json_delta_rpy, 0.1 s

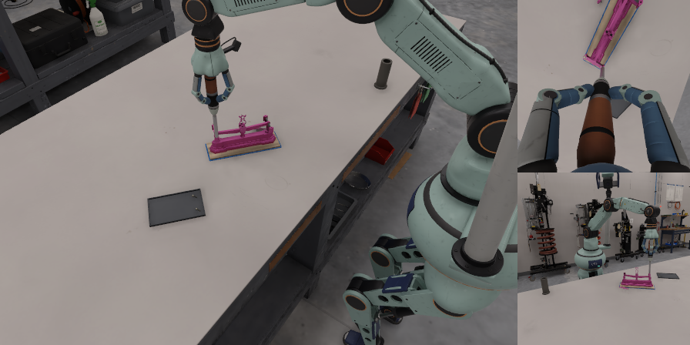R 599 172 226, 2 -1 -100, -78 62 -2, 23, tips 0 -24 144, 14 8 142, -16 8 143. Base. Camera -11 782 836, 41 -55 -73, -80 -60 -1

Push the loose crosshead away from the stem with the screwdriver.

{"arm": {"grip": 0.06}}
